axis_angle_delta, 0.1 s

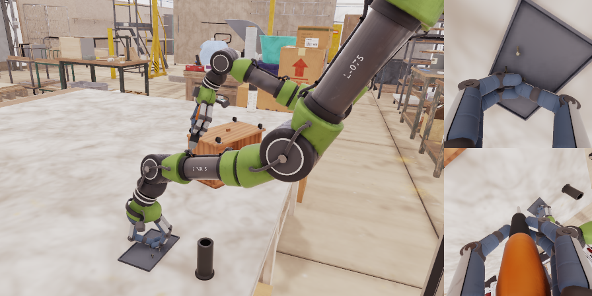R 647 -16 252, -1 46 -89, -82 50 27, 19, tips 0 -18 145, 12 20 146, -12 17 147. L 586 253 1, -17 -12 -98, 82 53 -21, 0, tips 0 5 126, 12 -4 129, -12 -4 129. Base. Camera 69 776 565, 48 -80 -35, -85 -53 4

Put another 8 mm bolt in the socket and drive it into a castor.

right position: 0.0 0.0 0.1; gripper: 0.5; thumb: 0.0 1.9 -0.8; index: 0.0 -1.8 -0.8; middle: 0.0 -1.7 -0.6
left position: 0.0 0.0 0.0; thumb: 0.0 -0.2 0.0; index: 0.0 0.1 0.0; middle: 0.0 0.1 0.0
base: 0.0 0.0 0.0
